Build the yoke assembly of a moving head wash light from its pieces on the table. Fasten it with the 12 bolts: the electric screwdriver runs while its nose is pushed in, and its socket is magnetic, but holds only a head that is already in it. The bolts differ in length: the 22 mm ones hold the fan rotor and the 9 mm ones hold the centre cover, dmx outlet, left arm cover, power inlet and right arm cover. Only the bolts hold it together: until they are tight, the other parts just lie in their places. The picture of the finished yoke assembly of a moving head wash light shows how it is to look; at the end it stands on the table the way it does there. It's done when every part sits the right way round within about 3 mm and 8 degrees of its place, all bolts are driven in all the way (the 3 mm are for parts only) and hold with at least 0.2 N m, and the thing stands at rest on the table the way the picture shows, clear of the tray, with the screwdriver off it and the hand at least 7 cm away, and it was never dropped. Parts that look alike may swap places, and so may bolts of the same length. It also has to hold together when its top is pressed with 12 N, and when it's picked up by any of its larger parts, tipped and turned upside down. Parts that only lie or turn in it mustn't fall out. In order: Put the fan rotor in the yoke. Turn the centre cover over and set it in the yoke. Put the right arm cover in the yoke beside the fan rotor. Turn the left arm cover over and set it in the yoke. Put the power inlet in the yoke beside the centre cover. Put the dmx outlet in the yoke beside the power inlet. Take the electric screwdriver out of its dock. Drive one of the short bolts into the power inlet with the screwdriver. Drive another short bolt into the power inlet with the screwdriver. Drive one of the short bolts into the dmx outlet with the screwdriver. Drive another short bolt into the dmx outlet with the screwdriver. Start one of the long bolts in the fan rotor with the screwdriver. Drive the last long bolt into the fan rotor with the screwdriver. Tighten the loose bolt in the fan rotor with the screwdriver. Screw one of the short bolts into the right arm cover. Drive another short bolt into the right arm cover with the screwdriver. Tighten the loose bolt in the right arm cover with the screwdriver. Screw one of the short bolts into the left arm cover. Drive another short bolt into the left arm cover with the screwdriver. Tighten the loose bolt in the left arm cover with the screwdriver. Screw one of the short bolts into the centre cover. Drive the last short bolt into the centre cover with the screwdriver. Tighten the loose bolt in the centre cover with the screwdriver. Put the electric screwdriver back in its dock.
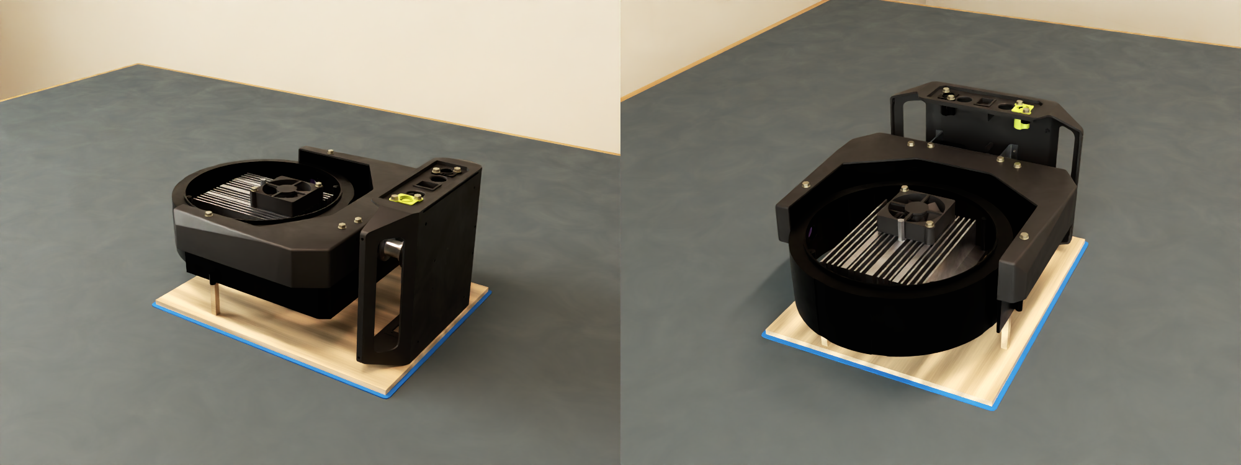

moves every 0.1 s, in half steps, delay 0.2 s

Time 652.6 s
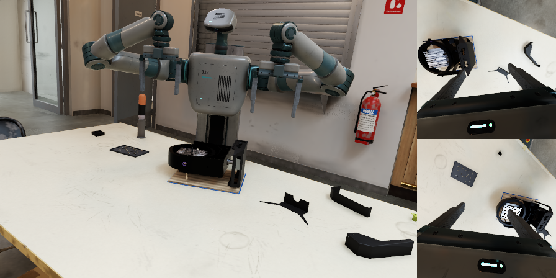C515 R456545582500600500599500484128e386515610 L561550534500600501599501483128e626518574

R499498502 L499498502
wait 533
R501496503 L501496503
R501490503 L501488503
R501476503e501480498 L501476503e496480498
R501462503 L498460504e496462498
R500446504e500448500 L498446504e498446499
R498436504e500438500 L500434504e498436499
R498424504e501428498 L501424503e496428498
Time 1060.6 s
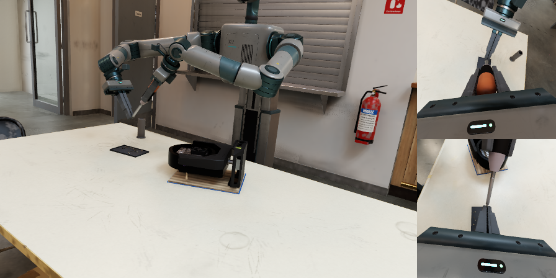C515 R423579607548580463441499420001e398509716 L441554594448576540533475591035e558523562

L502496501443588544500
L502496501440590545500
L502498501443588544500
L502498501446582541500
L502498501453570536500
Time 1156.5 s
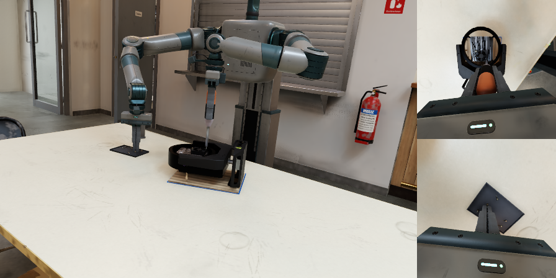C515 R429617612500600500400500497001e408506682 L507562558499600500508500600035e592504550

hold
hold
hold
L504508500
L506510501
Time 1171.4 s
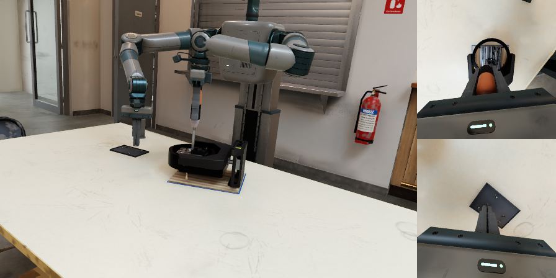C515 R429610612500600500400500497001e407502684 L494562549499600501508499600035e580502551

hold
L502508501
L502508501
hold
L502508501
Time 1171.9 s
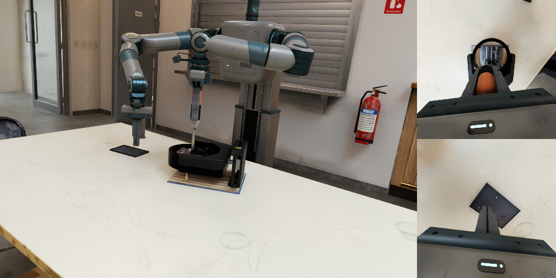C515 R429610612500600500400500497001e407502684 L494562549499600501508499600035e580502551

L502508501
hold
L502508501
hold
L503510499
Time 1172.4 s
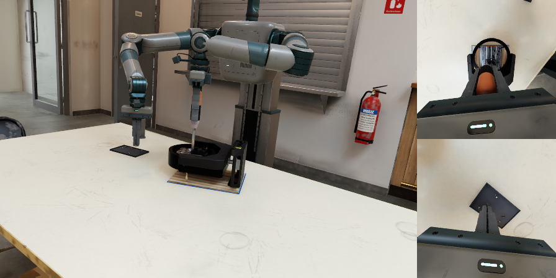C515 R429610612500600500400500497001e407502684 L494562549499600501508499600035e579502551

hold
hold
hold
hold
L502508501
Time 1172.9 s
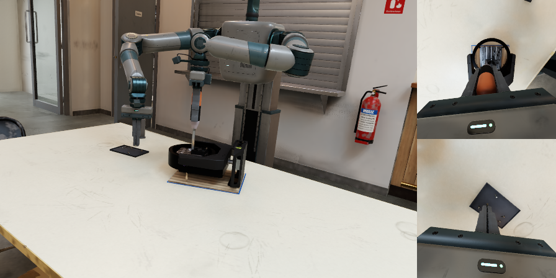C515 R429610612500600500400500497001e407502684 L494563549499600501508499600035e579503551

hold
L502508501
hold
L502510501
hold
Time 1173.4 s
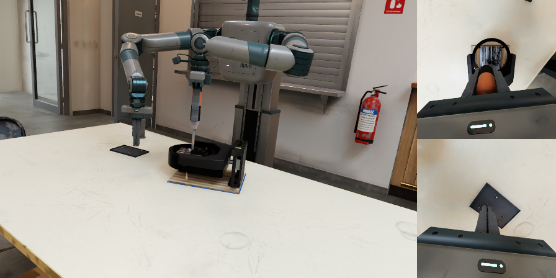C515 R429610612500600500400500497001e407502684 L494563549499600501508499600035e579503551

hold
hold
hold
hold
hold
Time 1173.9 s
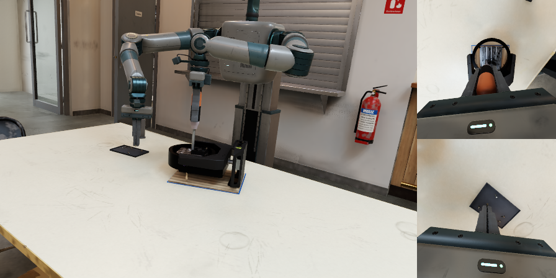C515 R429610612500600500400500497001e407502684 L494563549499600501508499600035e579503551

L503510499
hold
hold
hold
hold
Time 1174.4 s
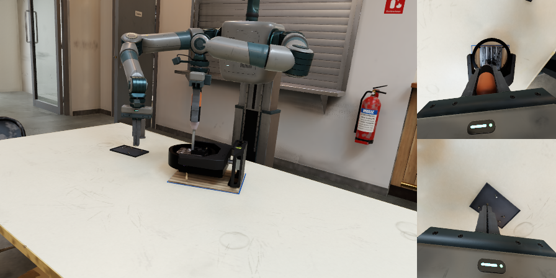C515 R429610612500600500400500497001e407502684 L494563549499600501508499600035e579503551

L502508501
hold
hold
hold
L503508499
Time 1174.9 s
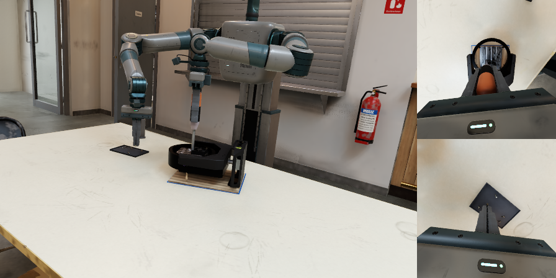C515 R429610612500600500400500497001e407502684 L494564549499600501508499600035e579503551

hold
L503510499
hold
hold
hold
hold
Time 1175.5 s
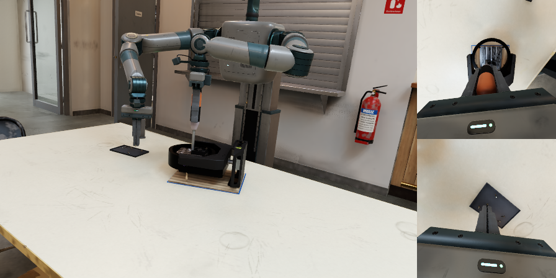C515 R429610612500600500400500497001e407502684 L494564549499600501508499600035e579503551

hold
hold
hold
hold
L502508501
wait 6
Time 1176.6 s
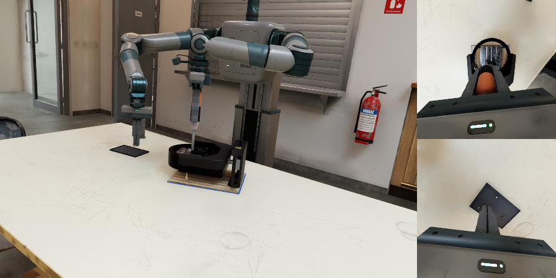C515 R429610612500600500400500497001e407502684 L494564549499600501508499600035e579503551

Le498520504
R502496501498498499500 L504506500
R501490498495492496500 L504498500
R499480497491484491500 L504490500
R496468494484474486500 L502480501
R494458493476466480500 L500472504
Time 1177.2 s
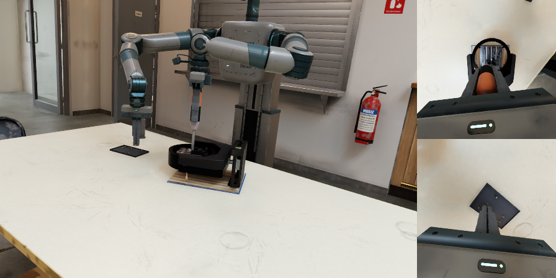C515 R429609612502600498400502493001e406502686 L494563549499600501508499600035e579504551

R493446492467456476500 L495460506499500502500
R493440492461450474500 L486454516502500505500
R493436492459448475500 L473466530507500510500
R492434490456448476500 L453476545512500517500
R492432488455450477500 L433482560518500524500
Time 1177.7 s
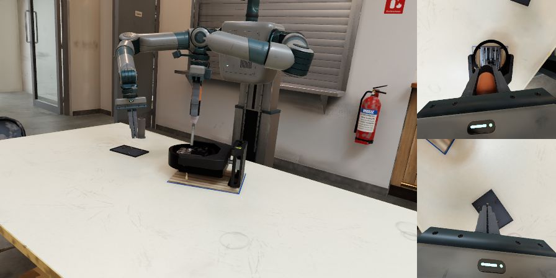C515 R427598610522595479409512461001e400501702 L492557551496600502508498600035e579502551

R496432489454452479500 L414482573523500530500
R495434491456454480500 L403478588526500534500
R498440495459460484500 L398476594528500535500
R497448497465466486500 L396476598529500537500
R498460499472476489500 L398476594529498537500
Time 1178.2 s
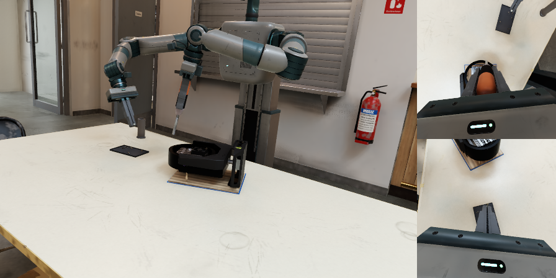C515 R425585607545581463429507429001e399507715 L474553566477596518510484598035e573507553

R500472500479482493500 L401478591529500537500
R503482499 L409480584526500534500
R502490501494494499500 L419484573522500530500
L432494562518498524500
L448504547511498518500
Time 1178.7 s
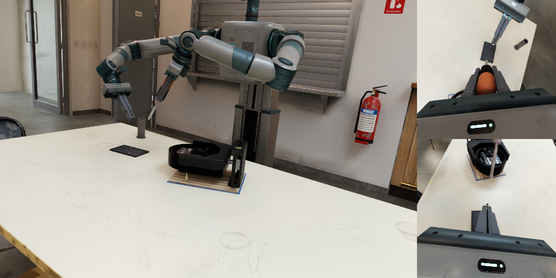C515 R425579607554573458439500421001e399510718 L454549585455582536515468593035e566517558

R504498500500500500500 L462512535508500512500
L477514522504500506500
L487510514
hold
hold
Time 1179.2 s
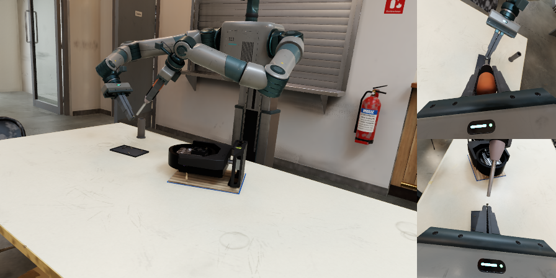C515 R425579607555572458440499420001e399510718 L445552592448576540518464591035e562523561

hold
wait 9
L500496504498500499500
L494498508496500498500
L487498514495500496500
L485496513495500496500
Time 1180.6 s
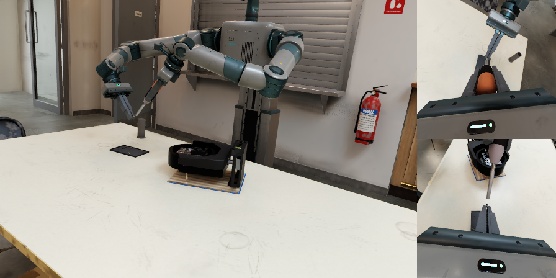C515 R425579607555573458440499420001e399510718 L444552592449576540518464592035e561523562

L488494512495500496500
R502496501
hold
hold
hold
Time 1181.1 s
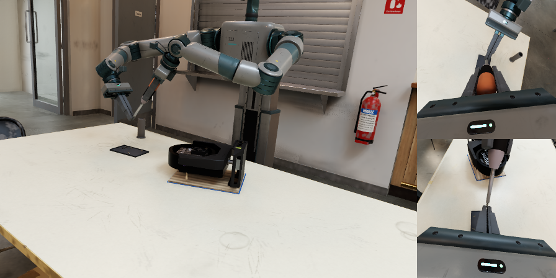C515 R424579607555572458440499420001e399510718 L441552594451579537517466593035e557521563

L502496501
hold
hold
hold
hold
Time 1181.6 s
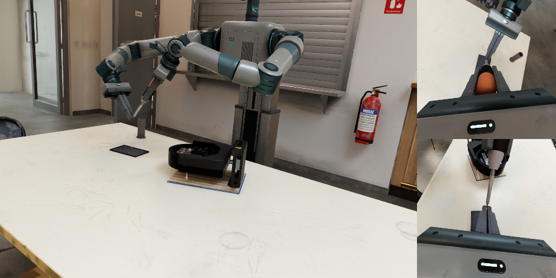C515 R424579607555573458440499420001e399510718 L441552594451579537517466593035e557521563

hold
hold
L501496503
L501498503
L501500503
L503502503
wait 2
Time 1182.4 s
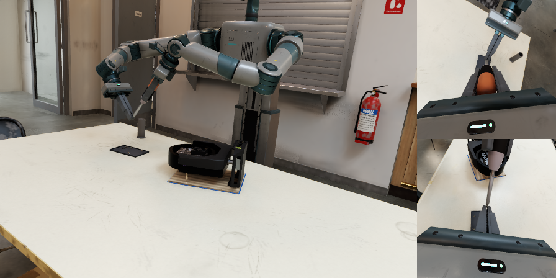C515 R424579607554573458440499420001e399510718 L441553595451579537517466593035e556521563

L505498504
L503498503
L501498503
L499500502497506501500
L501500503493514506500
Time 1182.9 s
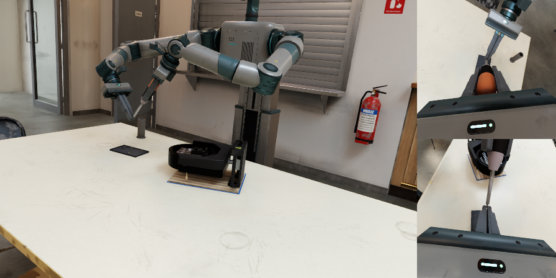C515 R424579607554573458440499420001e399510718 L441553595451579537516467593035e556521563

R504494500 L503502503483530514500
L503500503470550523500
L503498503457570531500
L503498503450584537500
L501498503444592541500
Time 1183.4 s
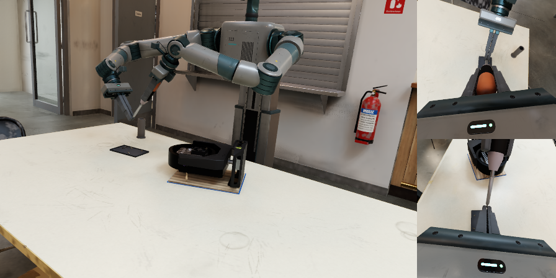C515 R424580607554573458440499420001e399510718 L441553595451579537542484589035e556520563

L501500503443594542500
L503498503444592541500
L503498503449586540500
L503498503456576535500
L501498503466560526500
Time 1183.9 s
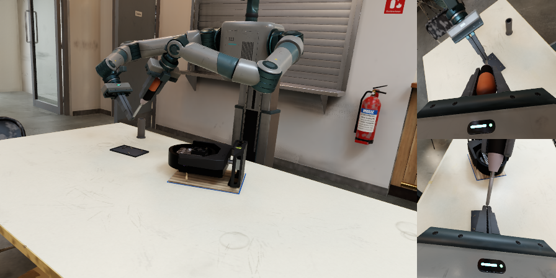C515 R424579607554573458440499420001e399510718 L441553595451579537585532542035e556519562

L501498503476540518500
L501498503487522509500
hold
hold
hold
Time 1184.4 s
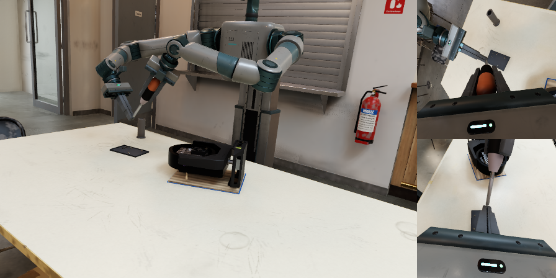C515 R424579607554573458440499420001e399510718 L440554595452579537587549510035e556518562

hold
hold
hold
hold
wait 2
R504498500500500500514
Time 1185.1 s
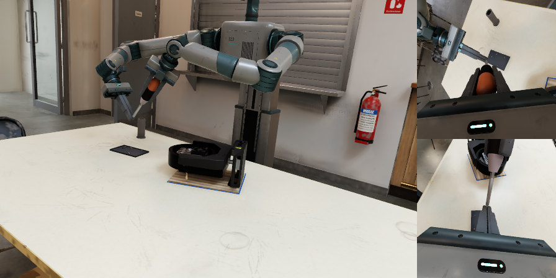C515 R424579607554573458440499420001e399510718 L440554595452579537587549510035e556518562

R504498500500500500508
hold
hold
R501496503
R498492504
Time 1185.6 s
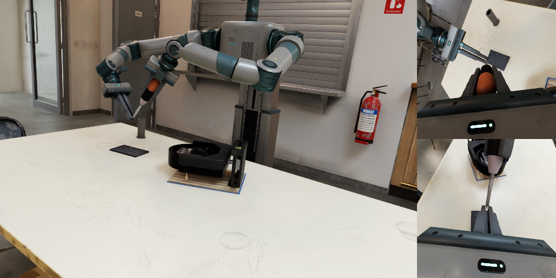C515 R425579607554573458440499420007e399510718 L440554595452579537587548510035e556518562

R497488507
R494486508
R497488507
hold
hold
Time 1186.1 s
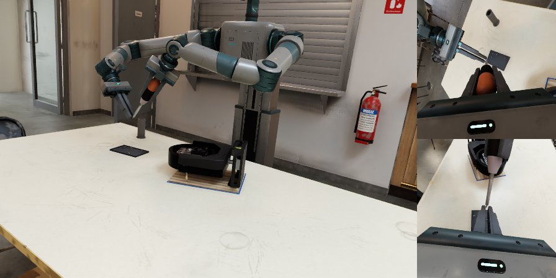C515 R423578608554573458440499420007e399509719 L440554595452579538587548510035e556518562

R504498502
hold
hold
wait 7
R502498501500500500505 L504494500
R504502502504504502500 L510486498
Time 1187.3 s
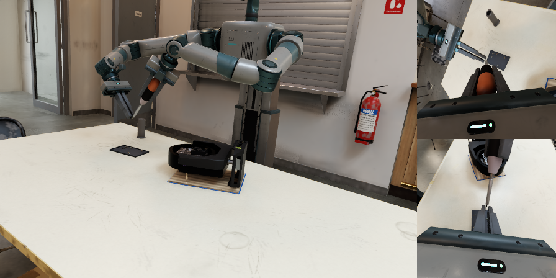C515 R423578608554573458440499420007e399509719 L440554595452579538587548510035e556518562

R506510501510508502500 L516478494
R512522503522516505500e498480475 L533476486502494496500
R515534507533524509500 L549482478502484490500
R518546508545532512500 L574492468505472480500
R522554510553538513500 L596500462506460472500
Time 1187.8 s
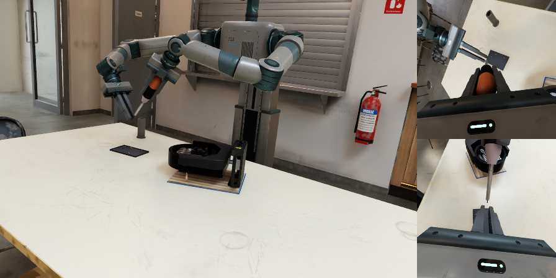C515 R424581609550578462434506425012e398507717 L444551593452580536588547513035e559517560

R522560510557544515500 L614504457509452467500
R522560514557546519500 L626506454508446462500
R521560516554548520500 L631506454508444462500
R524556515553548524500 L632506452507442461500
R524558515550550525500 L632504452506440463500
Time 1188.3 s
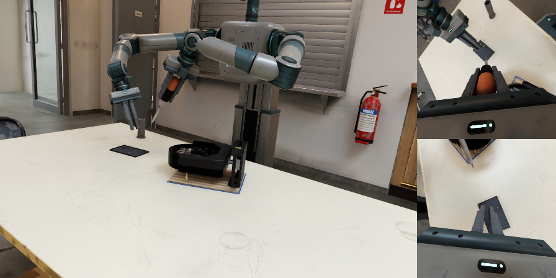C515 R428592611534592481415522451012e399501705 L464552585460588527587527541035e571514555

R525558513548550529500 L632502450503438464500
R522556514544548529500 L635502449502438466500
R520548514541544530500 L637500450500438467500
R518540513534538526500 L637500450499436469500
R515530511527530523500 L634498451496436470500
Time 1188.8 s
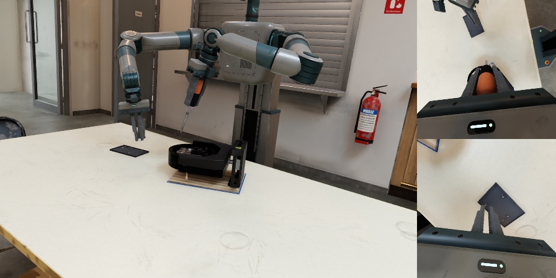C515 R433606614513599510401513495012e408500681 L494554574476596514561504579035e592507550

R510522511519522515500 L626498454495438472500
R505514509513516510500 L614496457495442473500
R502508505508508506500 L600496464495450478500
L583496472496460480500
L563496482496472485500
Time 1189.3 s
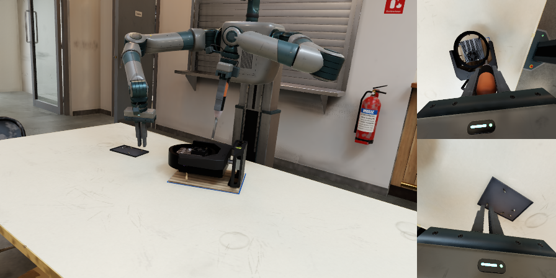C515 R435611615504597523401501513012e414502671 L519554564491600504522498598035e607503550

L543496489496480489500
L525496494
L512496499
hold
hold
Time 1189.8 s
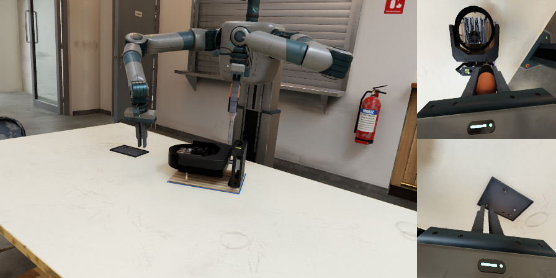C515 R435612615504597524401501513012e414502670 L528554560498600501507499600035e612502550

hold
hold
hold
hold
hold
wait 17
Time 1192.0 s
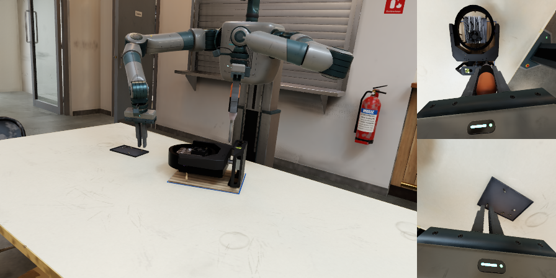C515 R435611615504597524401501513012e414502670 L529554560498600501508499600035e613502550

hold
hold
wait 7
R501498503498502499500
R500498504497502497500
R500500504497504497500
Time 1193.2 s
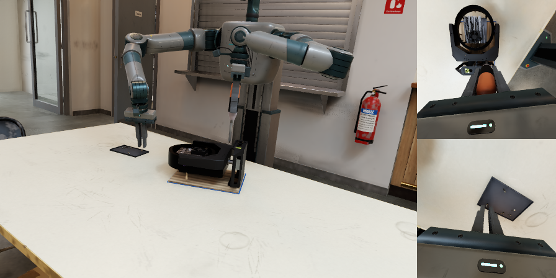C515 R435611615504597524401501513012e414502670 L529554560498600501508499600035e613502550

R500502504497502497500
R501502503497502497500
R500502504497502497500
R500502504497504497500
R500502504497504497500
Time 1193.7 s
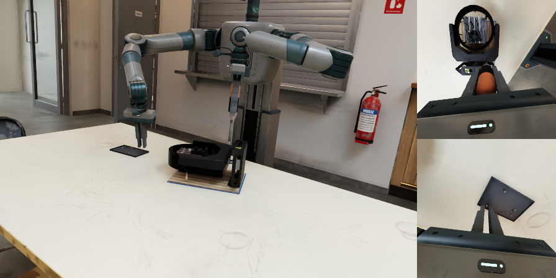C515 R435612615507597522401504515012e413503672 L529554560498600501508499600035e613502550

hold
R501500503497502497500
R501500503497502497500
R501500503495502496500
hold
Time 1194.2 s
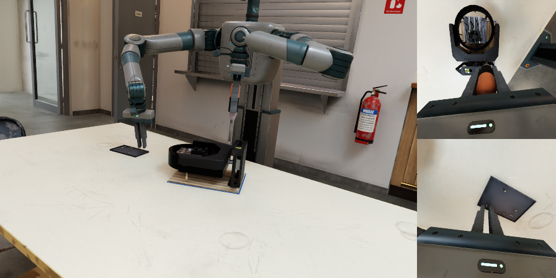C515 R435613616510598520402506517012e412504674 L529554560498600501508499600035e613502550

R500498504497502497500
R500498504497502497500
R500500504497504497500
R501500503497502497500
R501502503497502497500
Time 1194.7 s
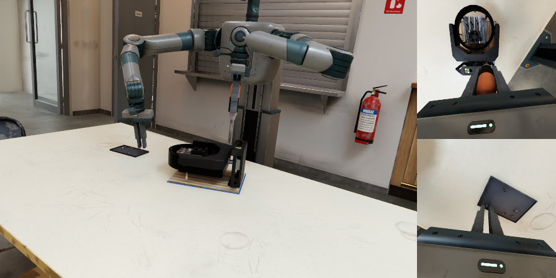C515 R435613616512598518402509518012e411504676 L529554560498600501508499600035e613502550

R501502503497502497500
R501502503497504497500
R500502504497504497500
R500504504497502497500
R501506503
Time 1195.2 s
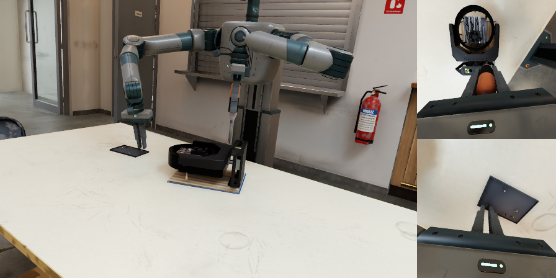C515 R435614616515598516403512520012e410505678 L529554560498600501508499600035e613502550

R502506501498500499500
R502508501
R499508502
R501508503
Re505502494
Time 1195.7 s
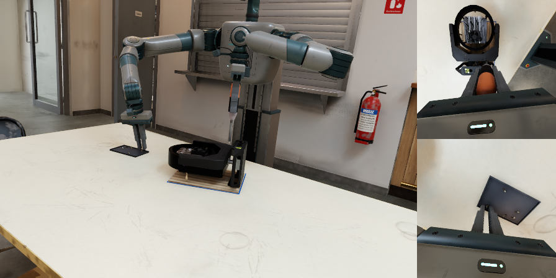C515 R435615616516598515403513521012e410507679 L529554560498600501508499600035e613502550

hold
hold
hold
R499498502500500500495
hold
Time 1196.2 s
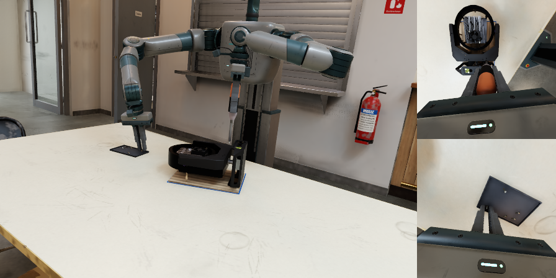C515 R435616616516598514403513521012e410506678 L529554560498600501508499600035e613502550

hold
R501498503500500500497
R502498501
R501496498
R500496496498500499507
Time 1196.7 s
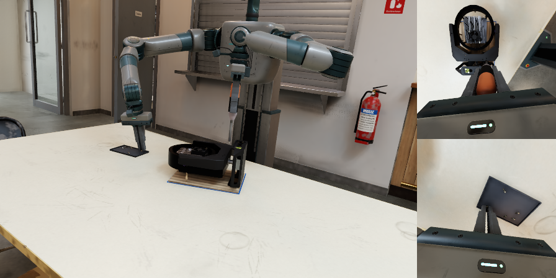C515 R435616616516598515403513521006e410507678 L529554560498600501508499600035e613502550

R499496493
R497498492
R498498490
R498498490
R500498489
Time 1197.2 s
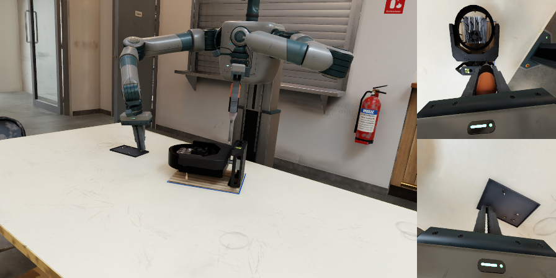C515 R435616614517598514403514520006e411507677 L529554560498600501508499600035e613502550

R500498491
R500498491
R496498494500500500514
R497498497500500500504
hold
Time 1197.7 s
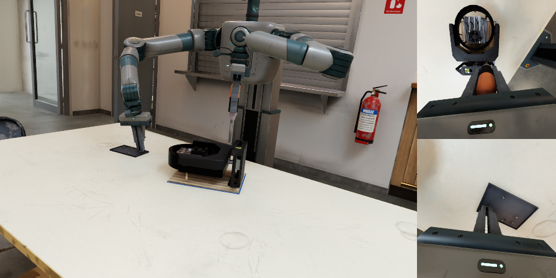C515 R434616611517598514403514521006e412507675 L529554560498600501508499600035e613502550

hold
hold
hold
hold
hold
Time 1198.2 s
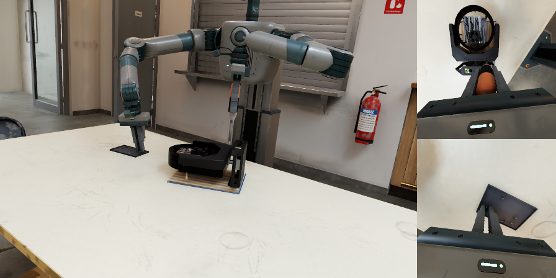C515 R434616611517598514403514521010e412507675 L529554560498600501508499600035e613502550

hold
hold
hold
hold
hold
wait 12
